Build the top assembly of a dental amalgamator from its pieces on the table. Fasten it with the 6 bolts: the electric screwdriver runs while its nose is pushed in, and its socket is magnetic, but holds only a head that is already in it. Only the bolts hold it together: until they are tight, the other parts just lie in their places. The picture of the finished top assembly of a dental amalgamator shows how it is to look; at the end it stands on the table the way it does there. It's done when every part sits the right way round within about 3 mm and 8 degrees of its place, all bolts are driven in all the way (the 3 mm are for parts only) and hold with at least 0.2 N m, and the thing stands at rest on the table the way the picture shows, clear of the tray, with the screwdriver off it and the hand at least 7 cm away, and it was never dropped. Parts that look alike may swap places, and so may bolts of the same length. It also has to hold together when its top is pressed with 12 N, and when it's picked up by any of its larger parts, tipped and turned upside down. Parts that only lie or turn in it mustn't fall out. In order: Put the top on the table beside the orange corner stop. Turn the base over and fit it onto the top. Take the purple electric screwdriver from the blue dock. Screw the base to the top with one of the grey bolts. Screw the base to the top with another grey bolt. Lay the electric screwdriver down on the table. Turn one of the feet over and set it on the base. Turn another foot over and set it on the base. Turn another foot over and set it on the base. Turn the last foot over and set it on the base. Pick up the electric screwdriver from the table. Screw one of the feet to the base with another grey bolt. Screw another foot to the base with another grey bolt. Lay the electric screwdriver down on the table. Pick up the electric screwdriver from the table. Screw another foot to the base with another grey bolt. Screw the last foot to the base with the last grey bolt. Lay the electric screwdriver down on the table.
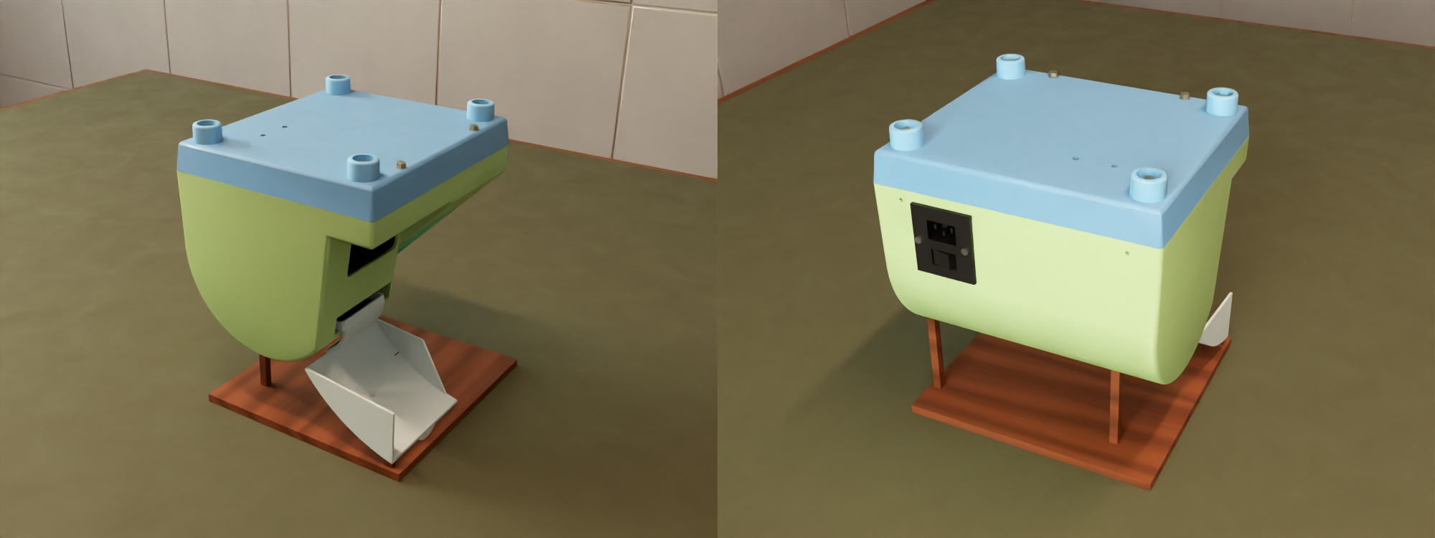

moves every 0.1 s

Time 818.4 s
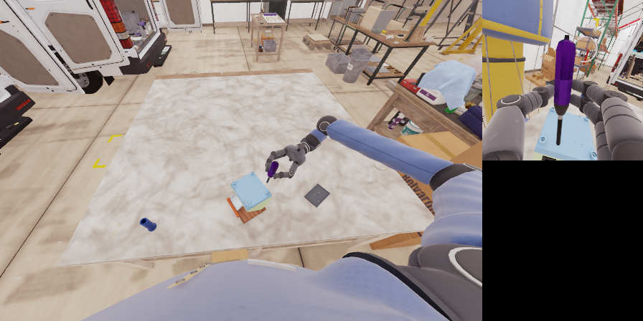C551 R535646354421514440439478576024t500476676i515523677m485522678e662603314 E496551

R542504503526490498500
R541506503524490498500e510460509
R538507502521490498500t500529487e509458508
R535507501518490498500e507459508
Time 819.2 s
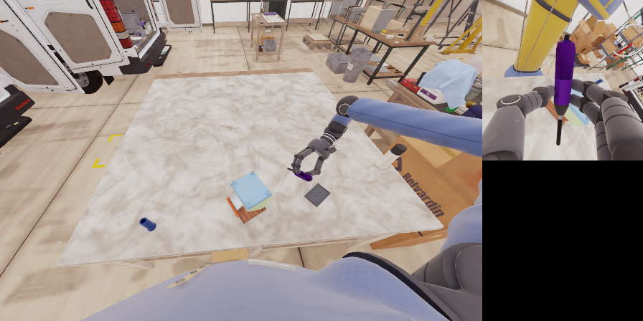C551 R568654357439552440422446532024t500476677i515522677m485522678e670570316 E496551

R540513502518486498500e502469502
R542515502518484498500e502472502
R543518502517483497500e501478502
R543519502516482497500e501479502
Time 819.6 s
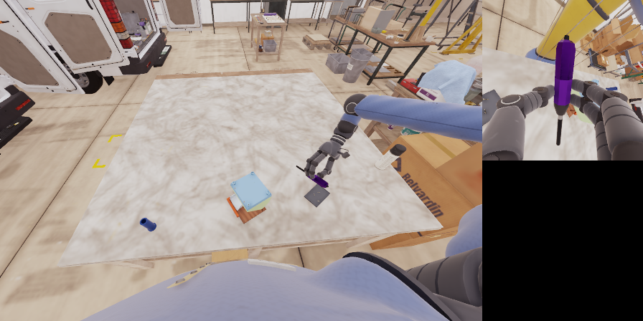C551 R587663358452568444418443500024t500476677i515522677m485522678e672560315 E496551

R543519502516481497500e499472504
R544521502515480497500e498471504
R544519503514479496500e495468507
R546524502514478495500e496479506
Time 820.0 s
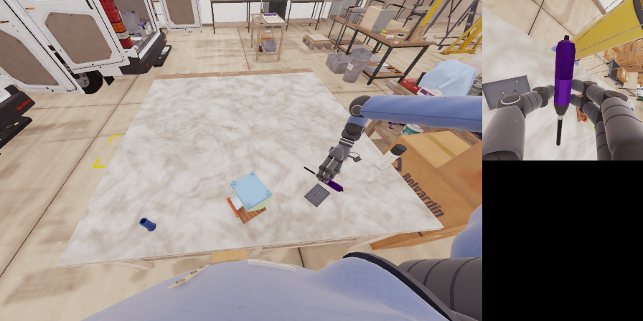C551 R604671359469580449421448468023t500476677i515522677m485522678e672548316 E496551

R549522504514475495500
R546524503512475495500
R541530502510475495500
R541529504509474495500
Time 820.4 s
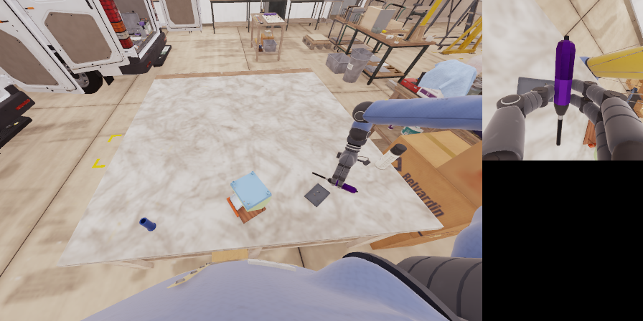C551 R625684361490590457437461433023t500476677i515522677m485522678e672546316 E496551

R539529503507473494500
R536529501506473493500
R533530500505472492500
R530530499503472492500e493515511
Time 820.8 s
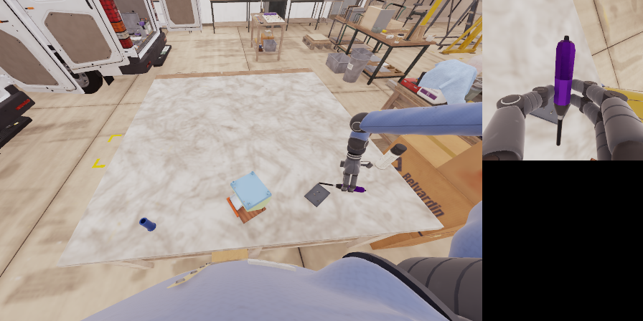C551 R642697362514593465466471411024t500476677i515522677m485522678e670548318 E496551

R524529500501475493500m500476490e493521510
R519530500500478494500
R513528501500483495500e493523509
R507525501501488496500e494524506
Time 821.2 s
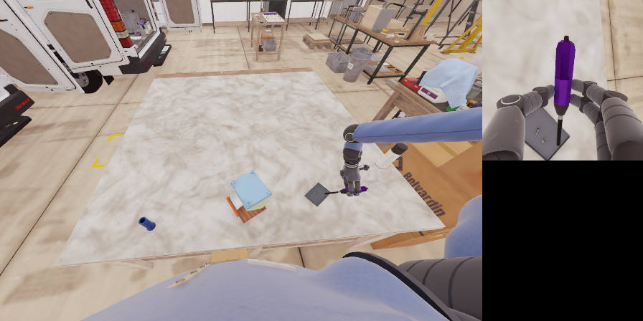C551 R652709363531591472494472404024t500476677i515522677m485522678e667554322 E496551

R503522499501493497500
R500517498
R498511499
R497505499
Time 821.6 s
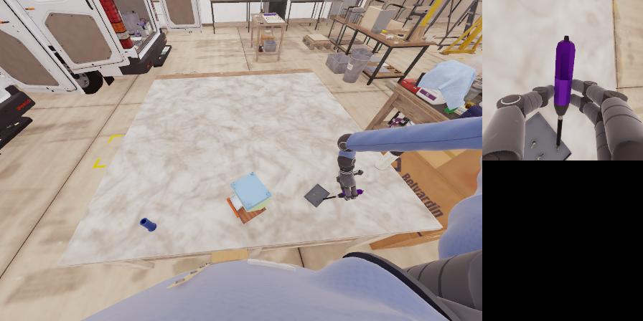C551 R654720363535590474499473404024t500476677i515522677m485522678e666563324 E496551

hold
hold
hold
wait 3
Ri500477491
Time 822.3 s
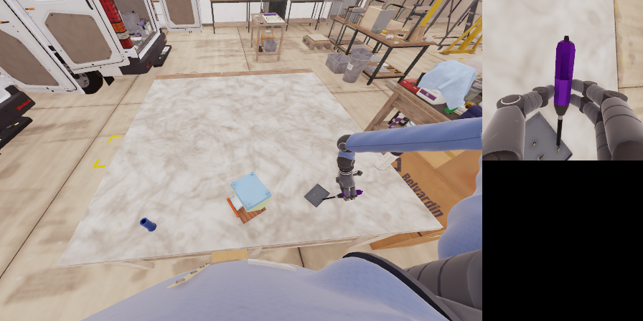C551 R653721363535590474499473404024t500476677i515522677m485522678e665563324 E496551

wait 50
Rm500476491
hold
hold
hold
hold
hold
hold
hold
hold
hold
hold
hold
hold
Rt500530486
hold
hold
hold
hold
R498498498
R497499498
R495501498
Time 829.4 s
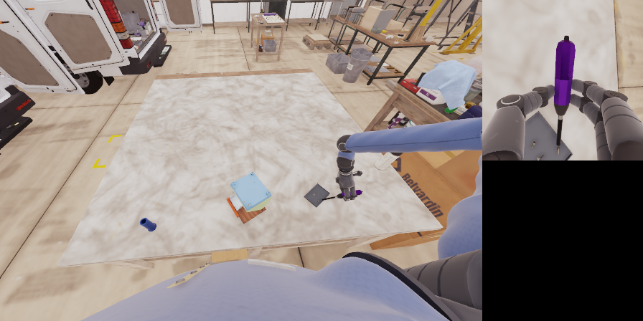C551 R653721362535590474499473404024t500476676i515522677m485522678e665564324 E496551

R494501498500500499500
R494501498
R494502498500500499500
R494502497
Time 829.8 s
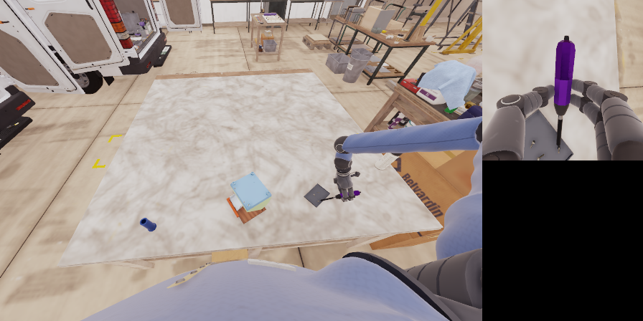C551 R651723362536590474499473404024t500476676i515522677m485522678e664565326 E496551

R494500497
R495499497
R495499498
R495499499
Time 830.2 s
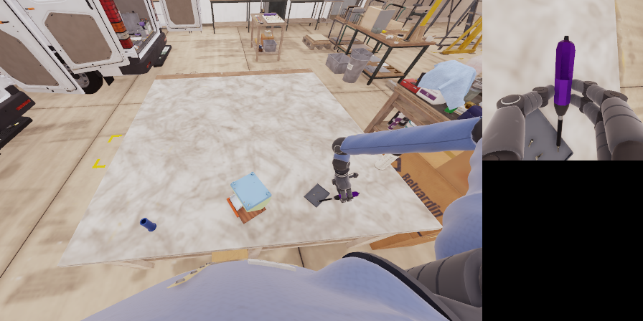C551 R649724361536590474499473404024t500476676i515523677m485522678e663566327 E496551

R495498500
R494497499500500499500
R493497499
R491497499
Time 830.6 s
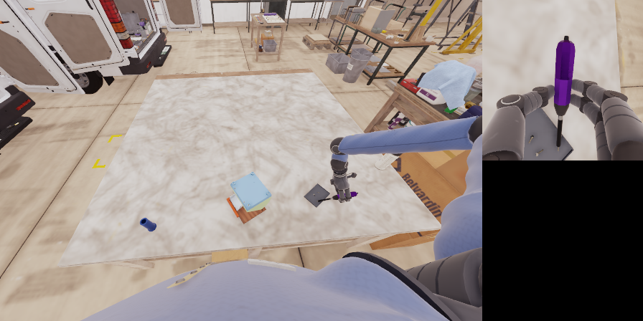C551 R647724361537589474499473404024t500476676i515523677m485522678e662566328 E496551

R490497498
R489498497
R489498497
R489498497
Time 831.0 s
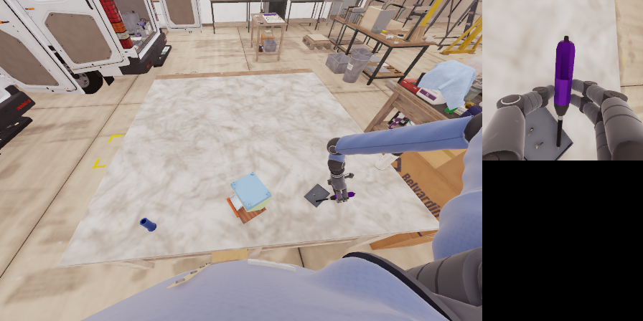C551 R643724361537589474499473404024t500476676i515523677m485522678e661567330 E496551

R490498497499501500500
R493498495499503500500
R495498493500506499500
R497497490500508499500
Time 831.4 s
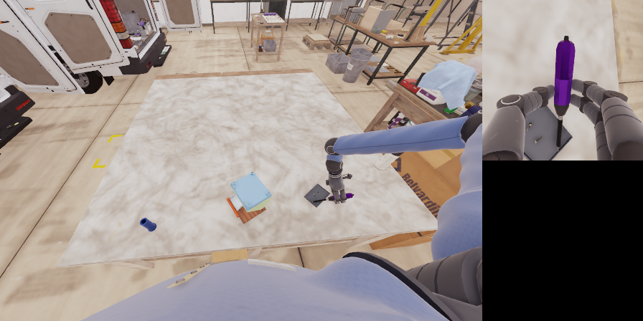C551 R640724359536589472494472404024t500476676i515523677m485522678e660568330 E496551

R498497490500509500500
R498497489500510500500
R498498489500510500500
R498498490500509499500
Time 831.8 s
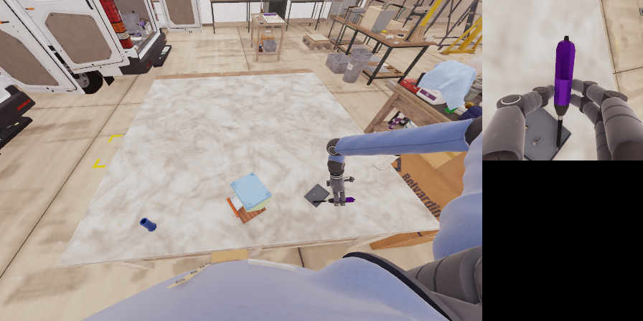C551 R639724355531589467481472406024t500476676i515523677m485522678e662568328 E496551

R497498490500509499500
R496497490500509500500
R497497490500509500500
R497498490500510500500
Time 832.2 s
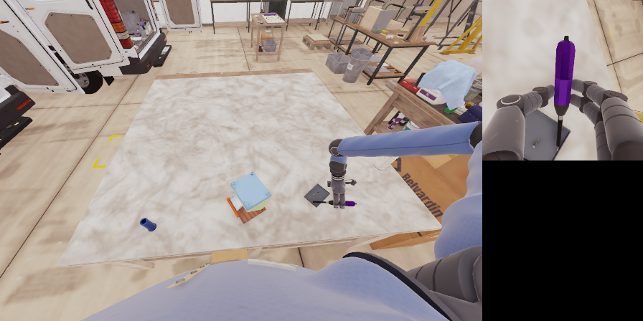C551 R638724351527589464468473409024t500476676i515523677m485522678e664569325 E496551

R496498490500510500500e502501497
R494498490500509500500
R493497491500509500500
R494498491499509500500
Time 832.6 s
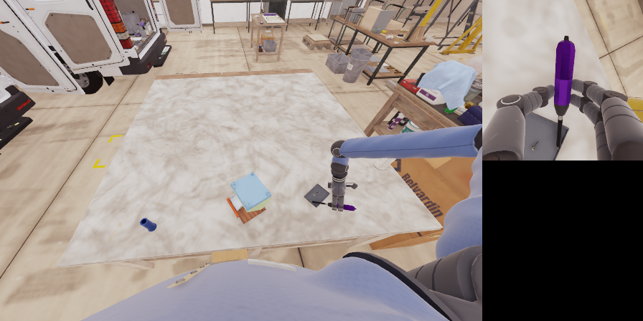C551 R636724347521589460456473415024t500476676i515523677m485522678e666569323 E496551

R494498491499509500500
R493498492500509500500
R493497492500509500500
R492497492500509500500
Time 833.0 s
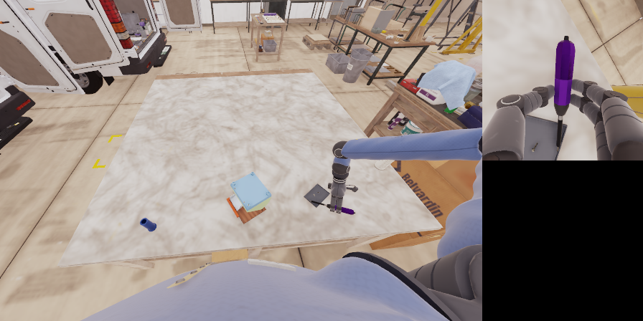C551 R633724344515589457445472421024t500476676i515523677m485522678e667570321 E496551

R491498493500509499500
R491498494500509500500
R491497494500509500500
R492497495500508500500i500477491
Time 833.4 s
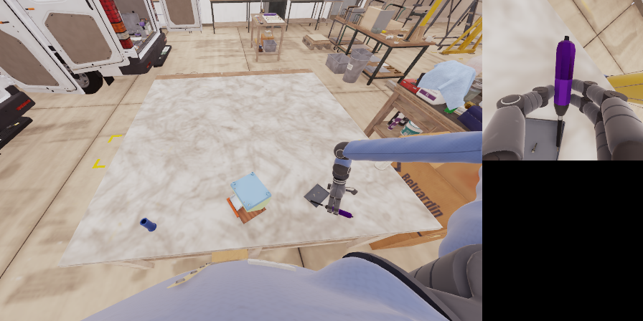C551 R630724341510589456435472429024t500476676i515523677m485522678e669571318 E496551

R492498498499506500500
R492499502499504500500
R491498505
R492498506
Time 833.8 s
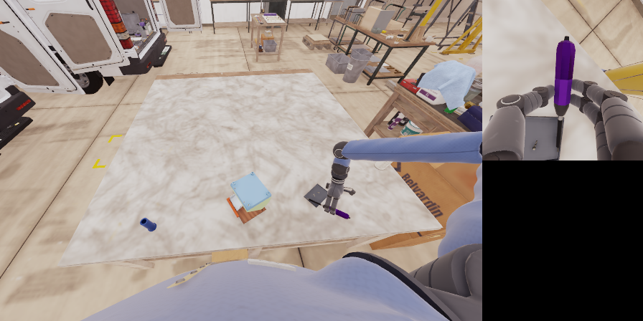C551 R627724342507589455430472434024t500476676i515523677m485522678e668572319 E496551

R493498506
R494498504
R496497503500500500500
R497498502
